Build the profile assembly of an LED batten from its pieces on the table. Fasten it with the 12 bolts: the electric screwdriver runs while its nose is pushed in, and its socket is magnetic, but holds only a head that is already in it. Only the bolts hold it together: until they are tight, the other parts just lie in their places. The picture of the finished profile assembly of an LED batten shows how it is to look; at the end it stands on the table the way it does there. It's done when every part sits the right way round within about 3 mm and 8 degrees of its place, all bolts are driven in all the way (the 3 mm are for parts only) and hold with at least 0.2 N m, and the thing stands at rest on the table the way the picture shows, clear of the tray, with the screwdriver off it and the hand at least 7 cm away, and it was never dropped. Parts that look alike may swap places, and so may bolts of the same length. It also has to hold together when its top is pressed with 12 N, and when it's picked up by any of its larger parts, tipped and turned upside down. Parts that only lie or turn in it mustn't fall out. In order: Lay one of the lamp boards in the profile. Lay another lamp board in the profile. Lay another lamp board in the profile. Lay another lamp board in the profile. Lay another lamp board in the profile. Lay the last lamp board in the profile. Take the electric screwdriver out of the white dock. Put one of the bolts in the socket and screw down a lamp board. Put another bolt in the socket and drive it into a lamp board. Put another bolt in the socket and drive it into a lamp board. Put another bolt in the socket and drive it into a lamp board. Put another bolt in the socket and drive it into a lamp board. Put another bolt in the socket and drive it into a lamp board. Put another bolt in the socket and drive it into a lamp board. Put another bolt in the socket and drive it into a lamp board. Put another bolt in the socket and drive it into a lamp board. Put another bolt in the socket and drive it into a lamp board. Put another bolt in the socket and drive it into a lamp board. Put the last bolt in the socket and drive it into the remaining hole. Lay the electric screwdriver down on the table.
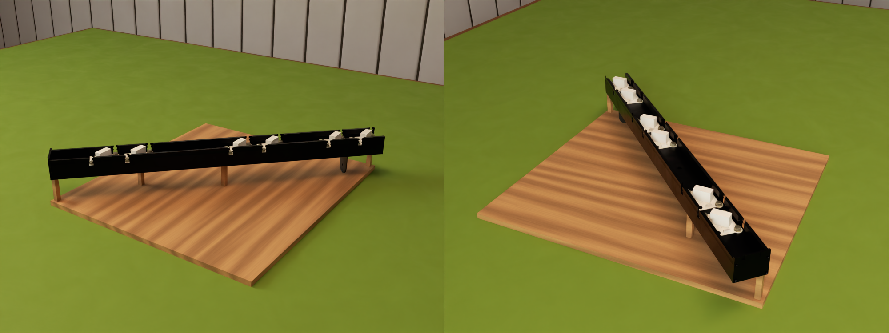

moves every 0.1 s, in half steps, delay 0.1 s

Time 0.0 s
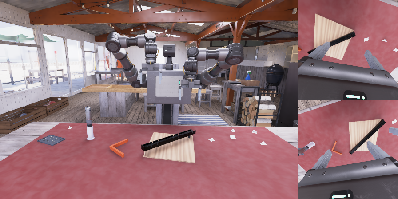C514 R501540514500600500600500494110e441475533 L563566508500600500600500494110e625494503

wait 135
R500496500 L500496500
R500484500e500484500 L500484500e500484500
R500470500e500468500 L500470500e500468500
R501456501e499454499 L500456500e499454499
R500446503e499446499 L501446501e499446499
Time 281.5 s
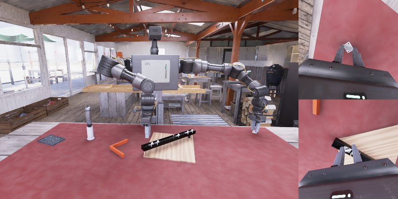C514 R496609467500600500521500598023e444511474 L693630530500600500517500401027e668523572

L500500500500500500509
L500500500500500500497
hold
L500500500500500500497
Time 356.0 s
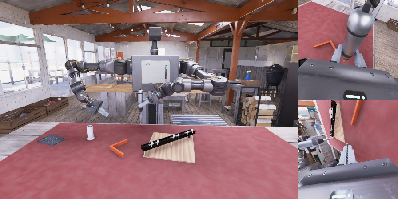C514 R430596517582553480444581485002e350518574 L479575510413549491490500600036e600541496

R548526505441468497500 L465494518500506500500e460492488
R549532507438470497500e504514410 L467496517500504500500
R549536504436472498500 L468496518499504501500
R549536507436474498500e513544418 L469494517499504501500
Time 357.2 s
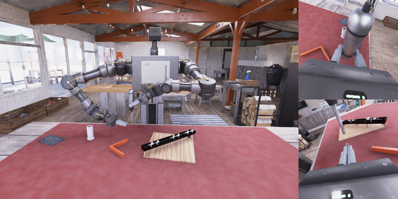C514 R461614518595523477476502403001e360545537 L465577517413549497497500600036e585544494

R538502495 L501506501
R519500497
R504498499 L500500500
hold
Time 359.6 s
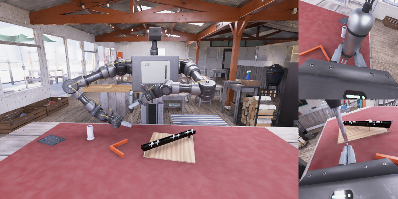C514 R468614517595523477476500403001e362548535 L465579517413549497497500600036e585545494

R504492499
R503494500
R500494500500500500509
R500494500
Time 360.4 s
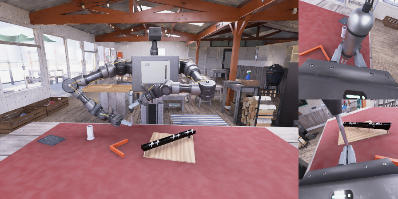C514 R468612517595523477476500403002e361546535 L465579517413549497497500600036e585545494

R501494501
R501494501
hold
R500494500
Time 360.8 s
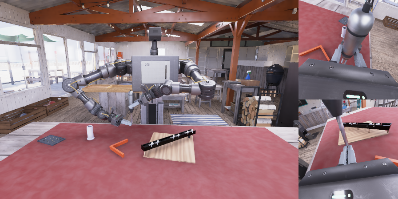C514 R468611517594523477476500403002e361546536 L465579517413548497497500600036e585545494

R500494500
R501492501
R503492500499500499500
R503492500
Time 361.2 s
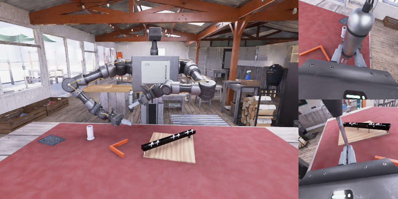C514 R468610517594524477476500403002e360545536 L465579517413549497497500600036e585545494

R500500500 L500498500
hold
hold
hold
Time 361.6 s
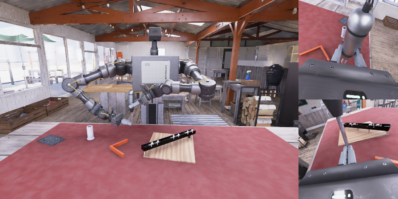C514 R468610517595523477476500403002e361546536 L465578517413549497497500600036e585545494

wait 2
R501498501
R503496500498500489500
R504494499494500476500
R504494499493500469500 L501500501
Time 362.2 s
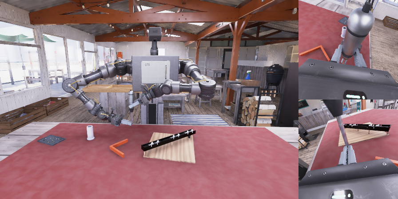C514 R468610517596516477476500403002e362548536 L465578517413549497497500600036e585545494

R504494499492500467500
R503494500494500476500
hold
hold
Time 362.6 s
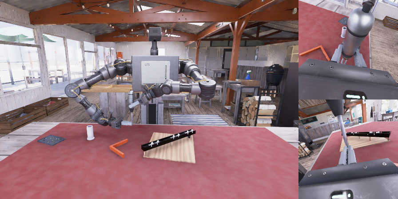C514 R469610517597500476476500403002e365555535 L465578517412548497497500600036e585545494

R501496501499500499500
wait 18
R503496500
R503494500
R503490500
R501488501
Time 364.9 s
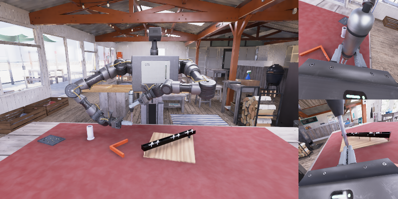C514 R469609517597500476476500403002e365555535 L465578517413548497497500600036e585545494

hold
R500498500
R500504500
R500506500
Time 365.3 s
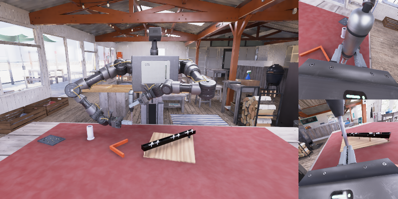C514 R469610517597501476476500403002e365555535 L465578517412548497497500600036e585545494

hold
hold
hold
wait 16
R500498500501500507500
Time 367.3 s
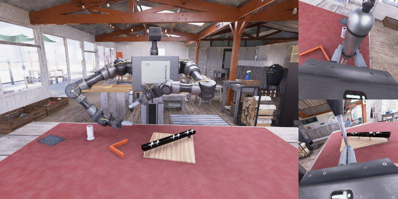C514 R469610517597500476476500403002e365555535 L465578517412548497497500600036e585545494

R500496500505500520500
R499492501506500524500
R499488501503500516500
R501488501499500496500
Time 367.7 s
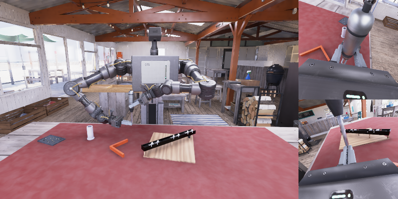C514 R469610517596513476476500403002e362549536 L465578517412548497497500600036e585545494

R503490500494500476500
R503492500493500471500
hold
R503498500499500493497
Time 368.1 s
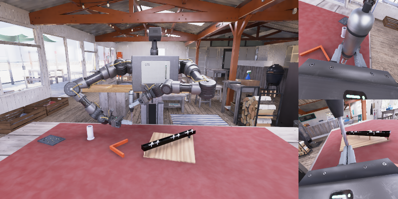C514 R469609517597502476476500403001e364554536 L466578517413549497497500600036e585544494

R501500501500500500500 L501498501
L503498503
hold
hold
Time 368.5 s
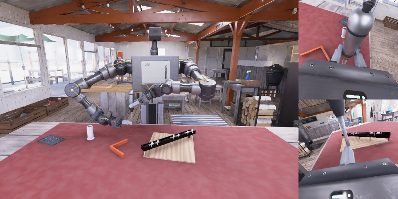C514 R469609517597502476476500403000e364554536 L466578517412548497497501600036e586545494

hold
hold
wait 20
R500498500500500500514
R500498500500500500511 L500498500
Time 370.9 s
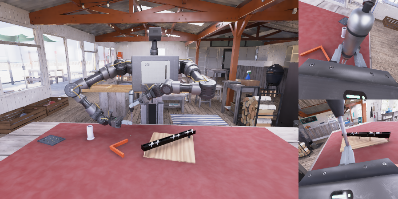C514 R469609517597502476476500403000e364554536 L466578517412548497497500600036e586545494

L501496501
R493498501 L501490501
R484498506 L500480500
R470500508 L500474500
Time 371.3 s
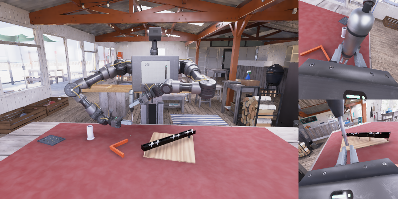C514 R467608518597502476476500403011e363553537 L466576517413549497497500600036e585543493

R461500511 L500474503
R467500508 L500480503
L500488500
hold
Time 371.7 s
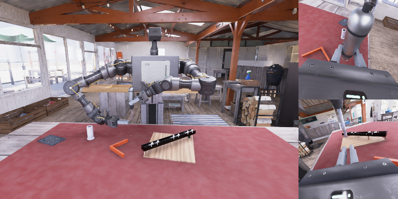C514 R461609519597502476476500403011e361550539 L465573517413549497497500600036e585539492

hold
R500500500
hold
hold
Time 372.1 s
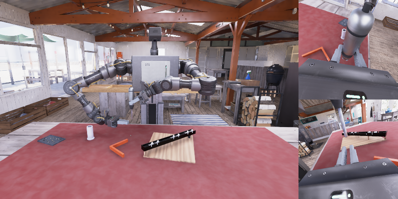C514 R461609519597502476476500403011e361550539 L466573517413549497497500600036e585539492

hold
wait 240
R497498503 L506498500
R483500505503500500500 L518498499
R471502507510500502500 L538498498
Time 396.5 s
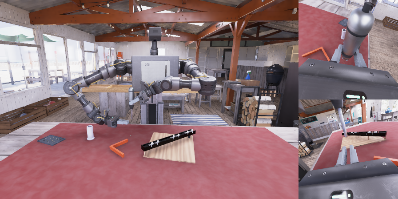C514 R461608519597502476476500403011e360549540 L466573517413549497497500600036e586539492

R480506505529502506500 L560496497
R493508501550504511500 L575496497
R504508499562508512500 L585496496
R506508497566510513500 L592498495e602490532
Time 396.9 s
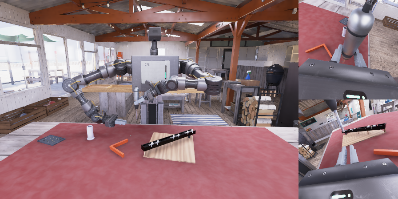C514 R457610519596512476474522406011e358544542 L478572516413549497497500600036e601539496

R507510499566512513500 L594500493
R506510497566514513497 L594500493
R509510498564518515509 L594498493
R509510495563522516500 L595498495
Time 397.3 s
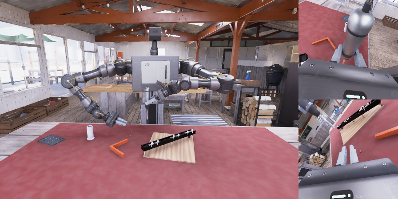C514 R459612519592530477463558428006e356539543 L497572515413548497497500600036e622537505

R510510496562524514500e499486487 L597500493e600482569
R510510496559526514500 L595500495
R510510496559530514500 L594498493
R509508495557532516500 L592498495
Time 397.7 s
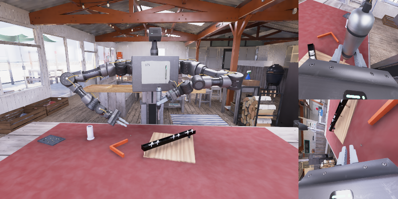C514 R461614518585549479447577465010e356537540 L516572513413548497497500600036e641534519

R509510498557536516500 L594500493e574474587
R509508498554538515497 L594500493
R509510498553540517509 L594498493
R507510496551542518500 L594498493
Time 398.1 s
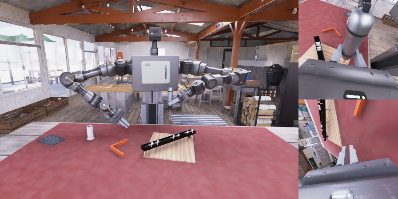C514 R463616517573565481436576511004e358537535 L535572512413548497497500600036e656529537

R507508496549544518500 L594498493
R507508496546546518500 L597500493
R507508496544548519500 L594498493
R507508496544552519500e554494408 L595498492
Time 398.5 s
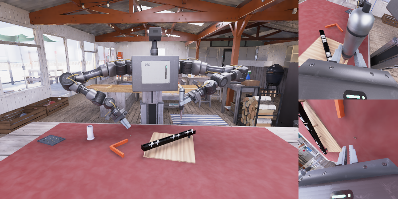C514 R464618517559579485438557553009e364538524 L553572511412548497497500600036e664525555

R507508496542554519500 L594498490
R506508497537554520500 L595500492e514476557
R507508499536556522500e604468379 L595498492
R507508499533556521497 L594500493
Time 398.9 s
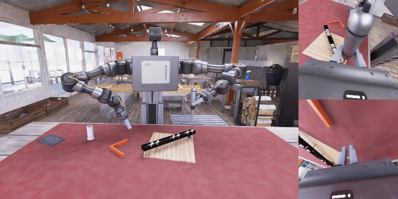C514 R465619516544589489458531585009e379534503 L572572509412548497497500600036e667521567

R504510499530558524500e633462385 L594500493
R504506496528558525500e641460399 L595496492
R503506497524560527504e641468418 L594498493e503486521
R501508499521562527500 L594500493
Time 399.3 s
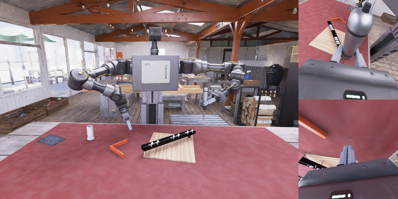C514 R467620515526596494492509599002e404528484 L591572508412548497497501600036e668520574

R503506500519562526500e630474450 L592496492
R503510500516560526497e609490466 L590500492e500494494
R503508500512556525500 L578496491
R503510497507544520500 L564496493
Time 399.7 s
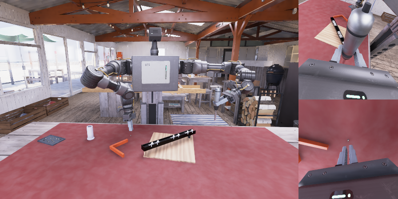C514 R468622515507600498533500594007e426524476 L609572507412548497497501600036e668518574

R501522499505526512508 L545498497
R503530500 L533498497
R501522501500502500500 L514498498
L504498499
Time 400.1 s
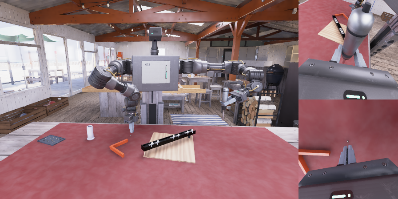C514 R468626514499600501548500588006e431527476 L618572506412548497497501600036e668517571

hold
hold
R499500501
hold
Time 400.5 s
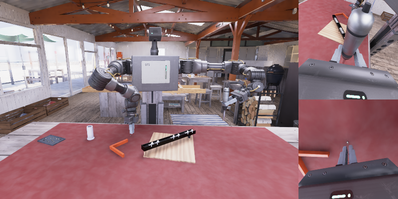C514 R468626514500600500548500588006e431527476 L619572506413548497497500600036e668517571

hold
hold
hold
hold
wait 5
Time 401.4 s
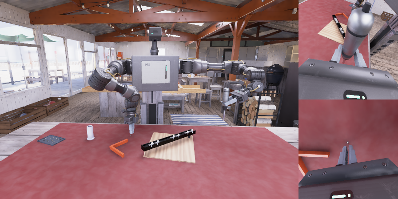C514 R468627514500600500548500588006e431528476 L619572506413548497497500600036e668517571

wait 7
R500502500
R500506500500502500500
R501510499500504500500
R501510499500504500500e493520504
R501510499500504500500
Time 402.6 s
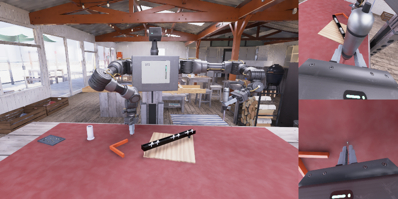C514 R469628514499600500549500587006e430529476 L619572506413548497497500600036e668517571

R501510501e487526506
R500510500500502500500
R500510500
R500508500
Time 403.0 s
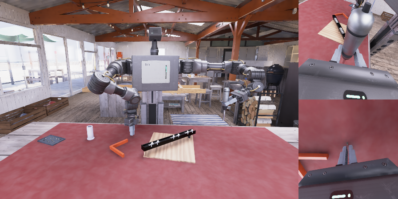C514 R469630514499600500551500586006e428533477 L619572506413548497497500600036e668517571

R500508500
R499508501
R499506501
R499504501
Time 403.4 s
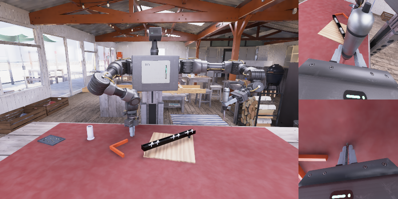C514 R469632514499600500551500586006e428535477 L619572506413548497497500600036e668517571

hold
R500504500
R500504500
R499504501
